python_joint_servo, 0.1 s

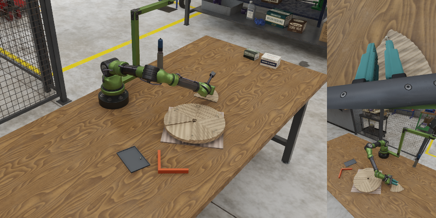R joints 7 72 57 83 -1 53 70, 361 397 60, -39 80 -45, 92 37 -13, 16. Camera 1272 -1065 1079, -53 63 -57, 76 65 2
arm.servo_j([0.126, 1.262, 0.995, 1.444, -0.014, 0.930, 1.218])
arm.gripper.move(0.016)

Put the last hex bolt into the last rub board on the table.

arm.servo_j([0.208, 1.152, 0.955, 1.540, 0.031, 0.890, 1.334])
arm.gripper.move(0.011)
